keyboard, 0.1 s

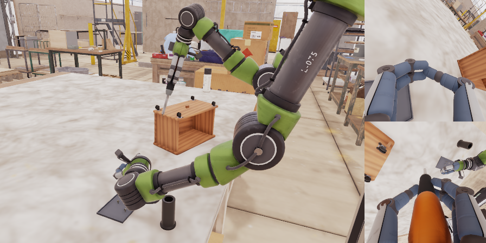R -32 203 985, -25 93 -27, 11 -25 -96, 18, tips 0 -18 144, 12 19 146, -12 16 146. L -178 474 789, -48 43 77, 59 -49 64, 0, tips 0 5 129, 12 -3 130, -12 -4 131. Base. Camera 565, 1 35 94, 100 -4 0

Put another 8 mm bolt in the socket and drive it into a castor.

R> d14 r7 w18 i2 x15
